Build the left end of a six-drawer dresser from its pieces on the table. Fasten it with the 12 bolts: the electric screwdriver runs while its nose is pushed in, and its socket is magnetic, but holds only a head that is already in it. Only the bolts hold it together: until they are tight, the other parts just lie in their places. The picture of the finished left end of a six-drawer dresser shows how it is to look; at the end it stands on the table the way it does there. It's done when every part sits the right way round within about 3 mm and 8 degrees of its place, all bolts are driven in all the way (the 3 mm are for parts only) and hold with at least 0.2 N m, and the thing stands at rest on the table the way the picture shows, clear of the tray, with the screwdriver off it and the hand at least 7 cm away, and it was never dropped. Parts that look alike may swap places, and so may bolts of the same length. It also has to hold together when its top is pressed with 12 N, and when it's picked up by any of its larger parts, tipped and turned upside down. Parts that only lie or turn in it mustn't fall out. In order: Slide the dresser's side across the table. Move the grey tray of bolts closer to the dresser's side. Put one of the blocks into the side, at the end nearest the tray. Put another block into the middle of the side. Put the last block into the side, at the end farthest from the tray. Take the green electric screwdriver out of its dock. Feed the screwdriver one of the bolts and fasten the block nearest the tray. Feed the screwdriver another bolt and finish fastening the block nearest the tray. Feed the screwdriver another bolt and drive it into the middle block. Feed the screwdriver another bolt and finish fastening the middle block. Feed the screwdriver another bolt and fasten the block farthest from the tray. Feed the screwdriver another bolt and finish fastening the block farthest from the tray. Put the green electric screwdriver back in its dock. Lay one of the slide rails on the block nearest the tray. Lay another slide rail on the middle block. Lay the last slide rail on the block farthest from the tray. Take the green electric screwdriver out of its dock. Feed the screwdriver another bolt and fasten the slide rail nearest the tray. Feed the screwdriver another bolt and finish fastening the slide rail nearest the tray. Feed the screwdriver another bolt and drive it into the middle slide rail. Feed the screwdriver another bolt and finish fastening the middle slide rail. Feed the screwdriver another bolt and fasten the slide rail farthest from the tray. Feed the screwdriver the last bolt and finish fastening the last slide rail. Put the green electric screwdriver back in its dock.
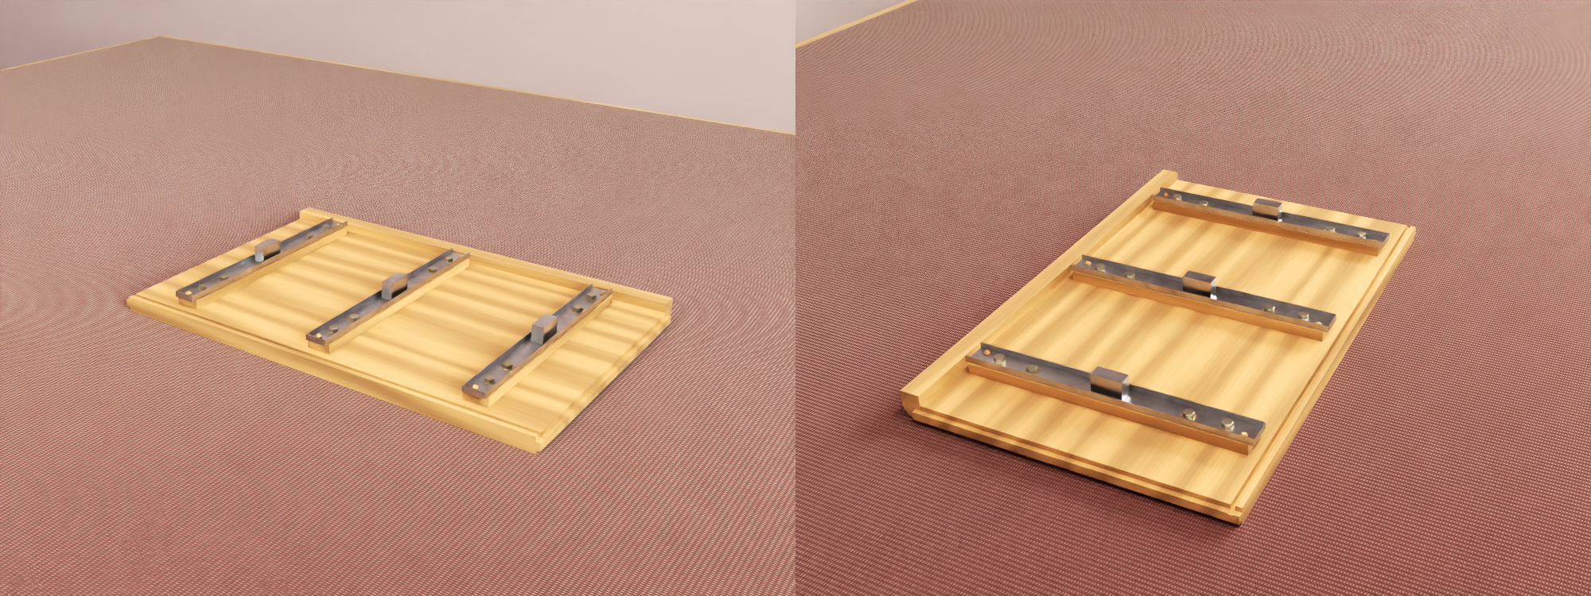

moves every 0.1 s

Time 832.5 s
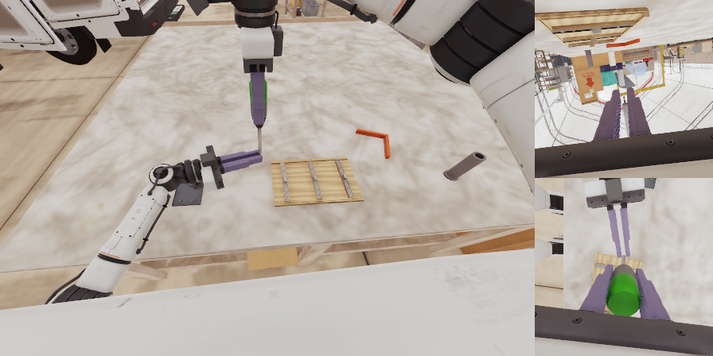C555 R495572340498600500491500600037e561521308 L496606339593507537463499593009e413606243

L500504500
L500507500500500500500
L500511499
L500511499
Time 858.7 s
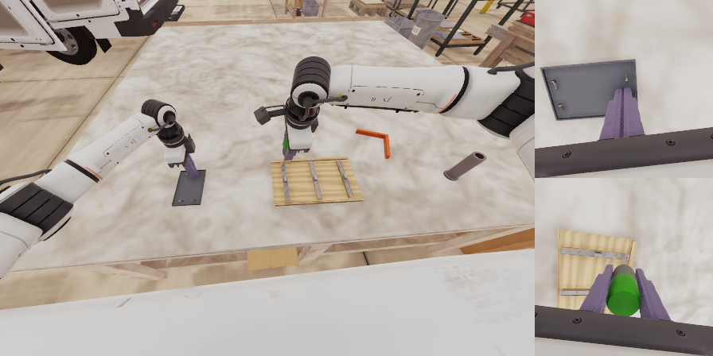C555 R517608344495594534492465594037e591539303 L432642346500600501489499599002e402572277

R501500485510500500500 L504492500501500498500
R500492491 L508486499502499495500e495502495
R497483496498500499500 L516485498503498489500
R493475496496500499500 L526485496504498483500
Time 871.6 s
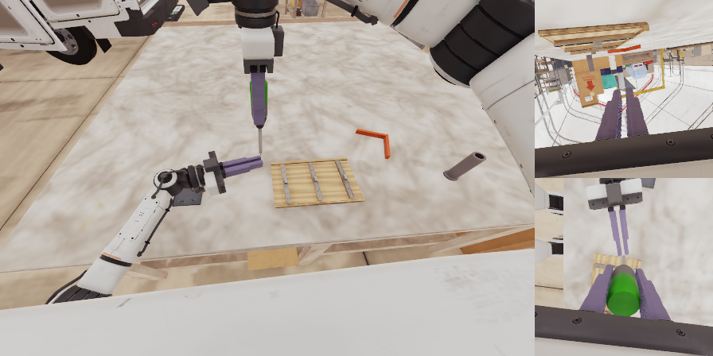C555 R496572340497600501491499600037e562522308 L496612338593509537463499593008e413606243

hold
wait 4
R502500499 L499500500
R507502498 L496499499
R513505497 L490500498500500502506
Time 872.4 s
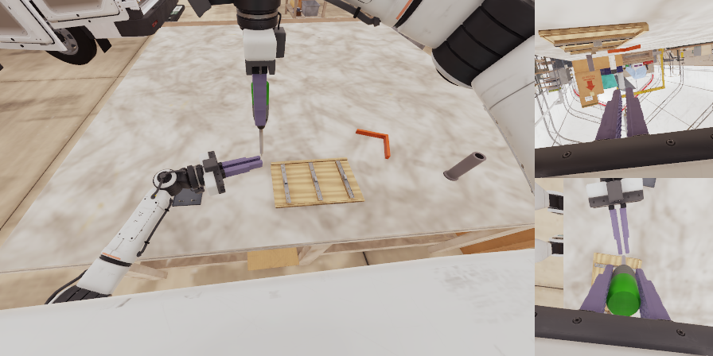C555 R497572339497600501491499600037e564522308 L495612338593509537463499593008e412606242

R521508496 L483502498499501506500
R529512494 L475506500497502512500
R536515493499500500500 L466510502496503518500
R539516492 L458514503495505523500
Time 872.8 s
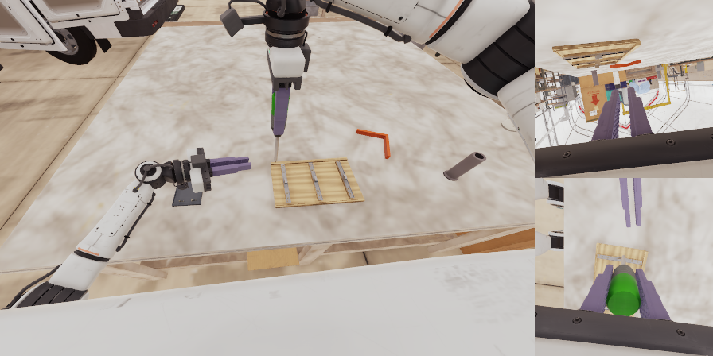C555 R509578337497600501491499600037e577526307 L484615338590526534466496594014e402600245

R540516490 L451516504494506528500
R540517487 L447518505493505531500
R540518485 L445517507493505531500
R539519484 L444517507493506531500
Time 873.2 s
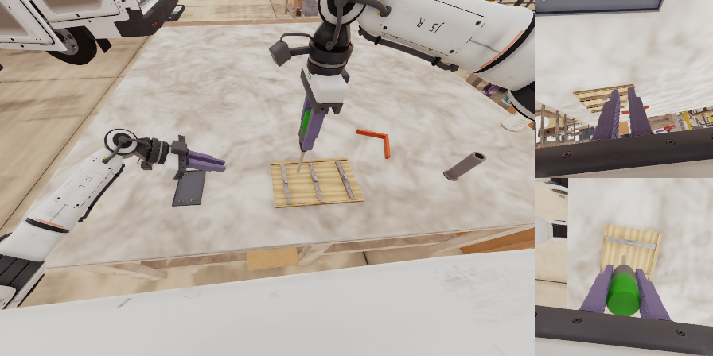C555 R527586331497600501491499600037e595531301 L461622341571566522477492597014e391584256

R538519483 L444517508493506532500
R533518484499500500500 L443516508493505532500e504476528
R527516487 L443513507493505531500
R520513491 L447511506494505529500
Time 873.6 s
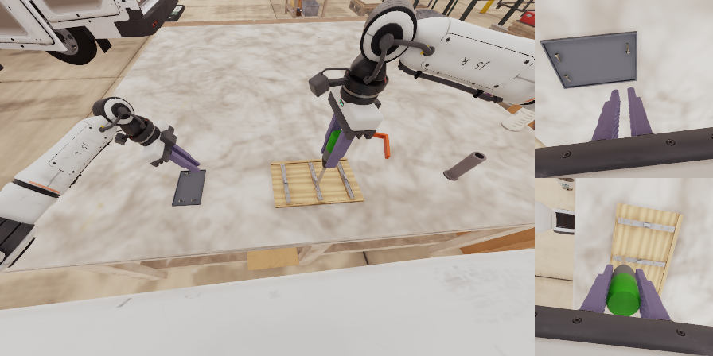C555 R542595324497600500491499600037e610536292 L435629344534594509488495599014e391573268

R511509494 L454509506495505526500
R505506497 L464507505496504521500
R502504499 L477505503497503514500
L488503502498502508500
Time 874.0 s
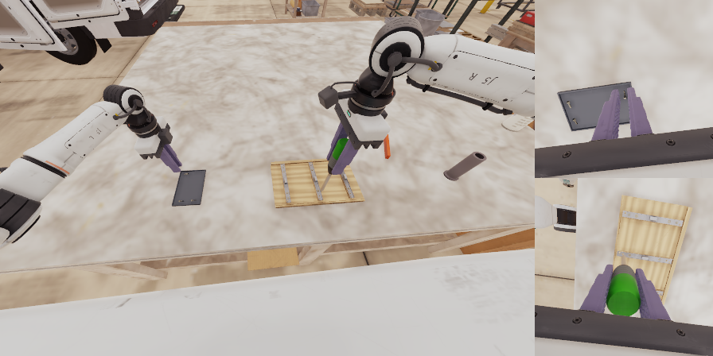C555 R545598323497600500491500600037e613538289 L419632346503600502495499600014e395567275

L495501501
hold
hold
hold
hold
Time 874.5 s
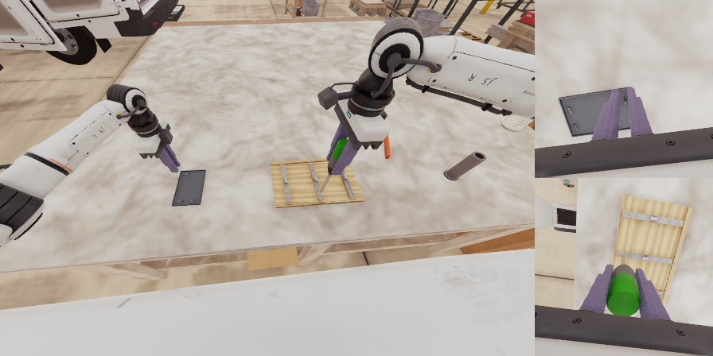C555 R545598323497600500491500600037e613538289 L417633347500600501496499600014e396566276

hold
hold
hold
hold
hold
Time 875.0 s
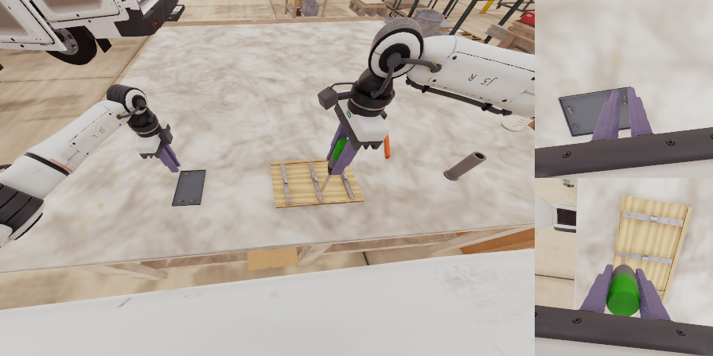C555 R545598323497600500491500600037e613538289 L417633347500600501496499600014e396567276

hold
hold
hold
hold
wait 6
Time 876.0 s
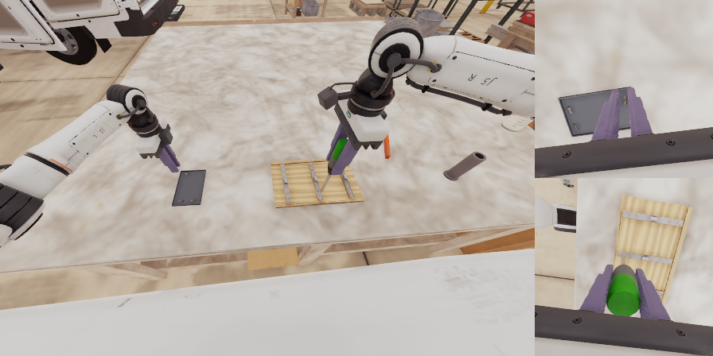C555 R545598323497600500491500600037e613538289 L418633347500600501496499600014e396567276

hold
hold
hold
hold
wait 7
